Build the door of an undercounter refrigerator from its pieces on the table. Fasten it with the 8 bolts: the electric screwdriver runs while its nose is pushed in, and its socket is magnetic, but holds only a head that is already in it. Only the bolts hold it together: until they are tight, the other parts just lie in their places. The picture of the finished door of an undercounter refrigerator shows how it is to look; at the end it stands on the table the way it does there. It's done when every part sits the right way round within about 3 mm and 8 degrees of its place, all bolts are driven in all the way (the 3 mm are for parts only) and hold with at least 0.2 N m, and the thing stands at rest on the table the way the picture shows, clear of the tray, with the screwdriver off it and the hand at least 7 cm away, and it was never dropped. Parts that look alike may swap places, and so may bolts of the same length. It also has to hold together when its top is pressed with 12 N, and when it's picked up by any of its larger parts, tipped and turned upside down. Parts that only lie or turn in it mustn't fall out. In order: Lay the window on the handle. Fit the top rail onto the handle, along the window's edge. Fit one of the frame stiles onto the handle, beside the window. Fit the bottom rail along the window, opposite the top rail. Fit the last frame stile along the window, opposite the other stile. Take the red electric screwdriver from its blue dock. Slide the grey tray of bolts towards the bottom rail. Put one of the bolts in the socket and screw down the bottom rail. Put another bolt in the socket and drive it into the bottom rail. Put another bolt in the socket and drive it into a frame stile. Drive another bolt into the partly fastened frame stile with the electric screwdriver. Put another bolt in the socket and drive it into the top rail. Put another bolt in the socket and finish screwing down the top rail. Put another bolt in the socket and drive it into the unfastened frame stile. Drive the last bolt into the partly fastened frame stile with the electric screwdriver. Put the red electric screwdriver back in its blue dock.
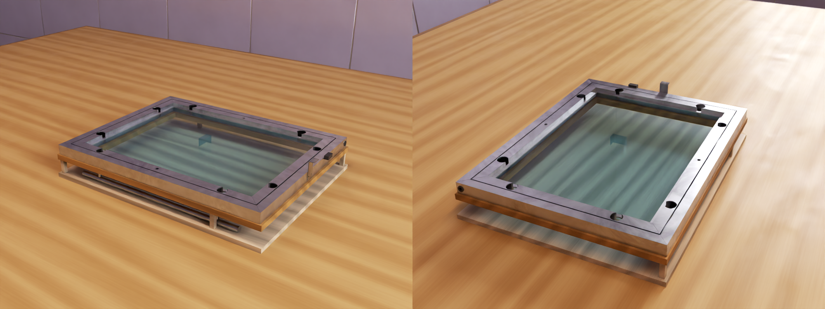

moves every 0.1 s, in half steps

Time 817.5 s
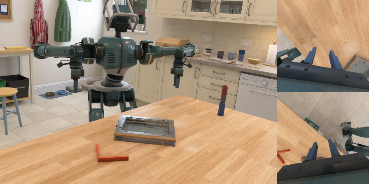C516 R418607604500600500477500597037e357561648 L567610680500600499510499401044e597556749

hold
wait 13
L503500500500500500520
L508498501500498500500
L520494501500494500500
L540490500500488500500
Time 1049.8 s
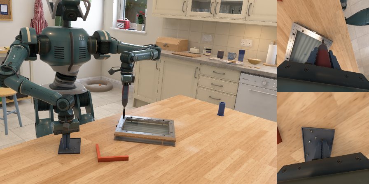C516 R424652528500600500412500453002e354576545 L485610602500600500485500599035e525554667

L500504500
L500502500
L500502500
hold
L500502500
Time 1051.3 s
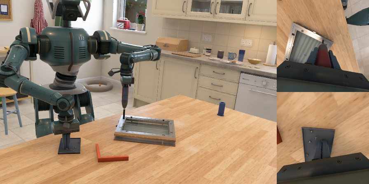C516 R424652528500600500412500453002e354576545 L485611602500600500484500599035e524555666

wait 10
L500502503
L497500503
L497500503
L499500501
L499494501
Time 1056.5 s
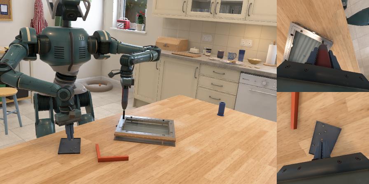C516 R429642533511599496426506432002e349572543 L485613602500600501485499599035e524556666

R517488522492466485500 L501510499
R518488524492466485500
R520488525495466486500
R520486525495466486500 L500508500
R520486525492466485500
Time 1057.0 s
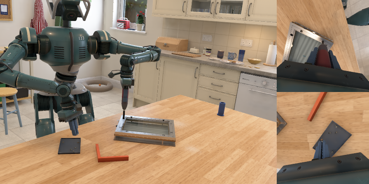C516 R433639539526596496452509413002e345572543 L485614602500600501485499599035e524556666

R518486524492468485500
R518486524494468487500 L500510500
R520486522494466487500
R521486524492466485500
R520486525492466485500 L501510499
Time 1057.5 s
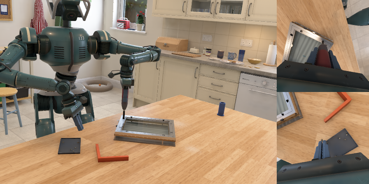C516 R438635545539592499482506402002e343572543 L485614602500600501485499599035e524556666

R518488524494466487500
R517488522495468486500 L500510500
R517490522495470486500 L500512500
R513490521495476488500
R510492515496482493500
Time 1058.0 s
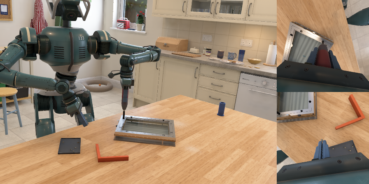C516 R443632552549587506510501400002e342572544 L485614602500600501485499599035e524556666

R507496507497490497500 L500512500
hold
R500500500500498500500 L500512503
hold
hold
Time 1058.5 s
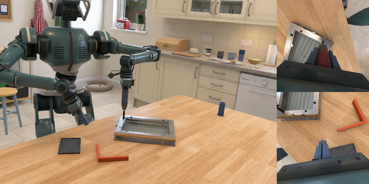C516 R443631553550586508515500401002e342572544 L485614602500600500485500599035e524556666

hold
L500512500
hold
hold
hold
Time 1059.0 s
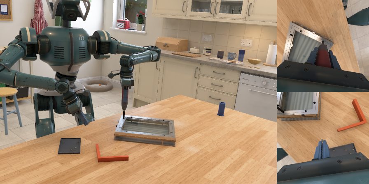C516 R443631553550586507515500401002e342572544 L485614602500600500485500599035e524556666

hold
hold
hold
hold
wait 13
L500508500
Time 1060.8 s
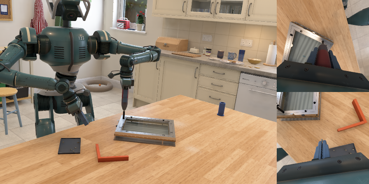C516 R443631553550586507515500401002e342572544 L485614602500600500484500599035e524556666

L500500500
L501484499
L500462497
L498442489498496504500
L494438476499492511500
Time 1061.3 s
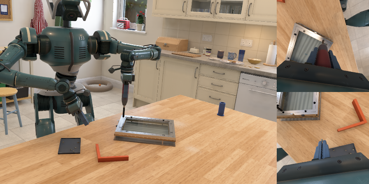C516 R443631553550586508515500401002e342572544 L485606600497600500483500598035e525554666

L492452461502488520500
L489472448504484526500
L488486441504480529500e495500461
L487494440504478531500
L488496441504480531500
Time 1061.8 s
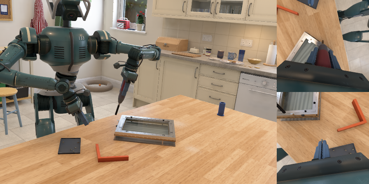C516 R443631553550586507515500401002e342572544 L482600586472596501468489594035e523553657

L487498440502480530500
L485494438502480530500
L485494438502480530500
L485494438502480530500
L487494437502480530500
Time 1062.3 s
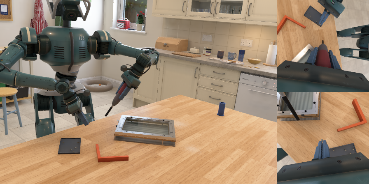C516 R443631553550586507515500401002e342572544 L478599570447585497457476587035e520558647

L488494438502480530500
L485496441504480529500
L480502448503482524500e482514465
L475508460502488517500
L475516474501492510500
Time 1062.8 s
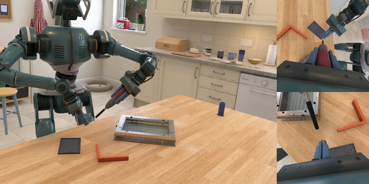C516 R443631553550586508515500401002e342572544 L473600556431572491451463579035e516563638

L475518487500496506500
L482514495
L492508499
hold
hold
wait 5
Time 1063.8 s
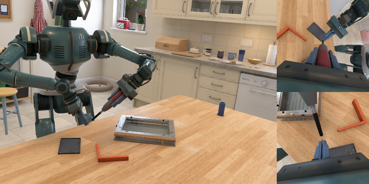C516 R443631553550586508515500401002e342572544 L470603555430571490451463579035e514565636

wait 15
L499498501
L494504502
L491508502
L491508502
L493506501
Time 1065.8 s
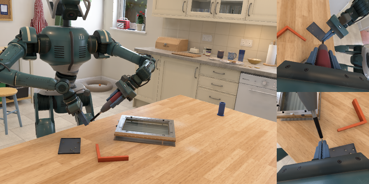C516 R443631553550586508515500401002e342572544 L468605556430571490451463579035e514566637

R500498500 L494504500
L494502500
L497502500
L499502501
hold
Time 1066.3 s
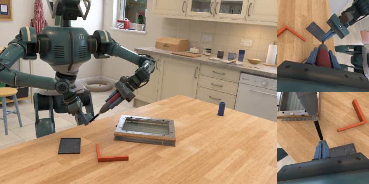C516 R443631553550586508515500401002e342572544 L467606556430571490451463579035e514567637

hold
L499498499
L499500499
hold
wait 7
L500498500501498501500
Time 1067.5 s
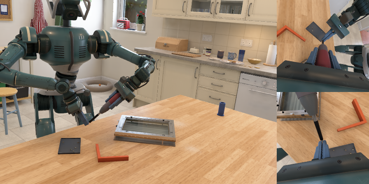C516 R443631553550586507515500401002e342572544 L467606555430571490451463579035e514567636

L500500500504496502500
L497500500508492501500
L497500500514486501500
L497500500520480504500
L500500500524476506500
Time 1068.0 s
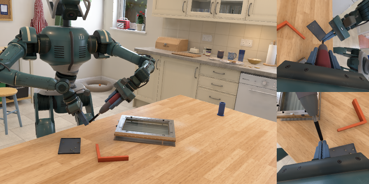C516 R443631553550586508515500401002e342572544 L467607555430571490444454569035e514567636

L500500500525474504500e506490500
Re500498497 L500498500525472504500
L500498500525472504500
L501496499525474504500
L500500500525474504500
